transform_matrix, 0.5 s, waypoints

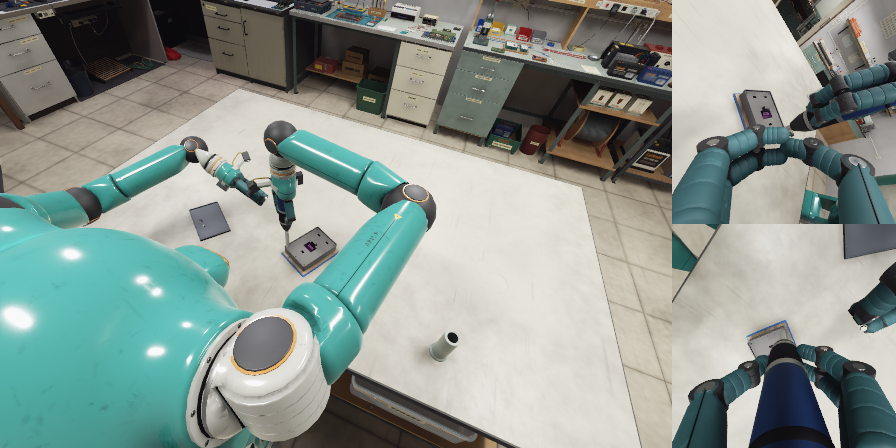R 442 -16 942, 3 2 -100, 71 71 4, 27, tips 0 -23 145, 12 21 145, -12 21 146. L 475 69 922, -1 -90 -43, -61 -33 72, 0, tips 0 5 129, 12 -3 130, -12 -3 130. Base. Camera -33 -307 1530, 64 20 -74, 38 -92 8
right matrix: -0.707 0.706 0.026 0.442 0.707 0.707 0.024 -0.016 -0.002 0.035 -0.999 0.942; gripper: 0.027; thumb: 0.000 -0.023 0.145; index: 0.012 0.021 0.145; middle: -0.012 0.021 0.146
left matrix: 0.789 -0.614 -0.010 0.475 -0.271 -0.334 -0.903 0.069 0.551 0.715 -0.430 0.922; gripper: 0.000; thumb: 0.000 0.005 0.129; index: 0.012 -0.003 0.130; middle: -0.012 -0.003 0.130
base: 0.000 0.000 0.000

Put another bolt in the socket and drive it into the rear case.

right matrix: -0.707 0.706 0.027 0.440 0.707 0.707 0.026 -0.015 -0.001 0.037 -0.999 0.944; gripper: 0.012; thumb: 0.000 0.008 0.130; index: 0.012 -0.003 0.135; middle: -0.012 -0.003 0.136
left matrix: 0.788 -0.616 -0.008 0.475 -0.270 -0.334 -0.903 0.063 0.553 0.714 -0.430 0.920; thumb: 0.000 0.002 0.127; index: 0.012 -0.001 0.128; middle: -0.012 -0.001 0.129
